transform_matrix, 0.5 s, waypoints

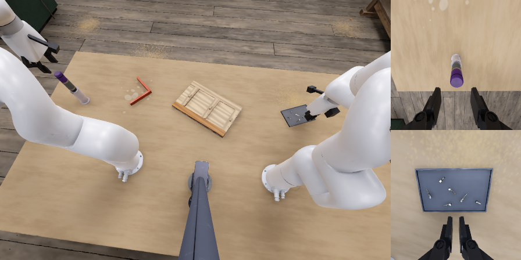R 360 -485 73, 0 1 -100, 38 -92 -1, 11. L 357 659 265, 0 0 -100, -100 0 0, 50. Camera -100 7 785, 41 5 -91, 12 -99 0
right matrix: 0.923 0.384 -0.002 0.360 0.384 -0.923 0.006 -0.485 0.001 -0.006 -1.000 0.073; gripper: 0.011
left matrix: -0.002 -1.000 -0.003 0.357 -1.000 0.002 0.002 0.659 -0.002 0.003 -1.000 0.265; gripper: 0.050

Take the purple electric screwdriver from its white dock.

left matrix: -0.001 -1.000 -0.002 0.355 -1.000 0.001 0.003 0.659 -0.003 0.002 -1.000 0.170
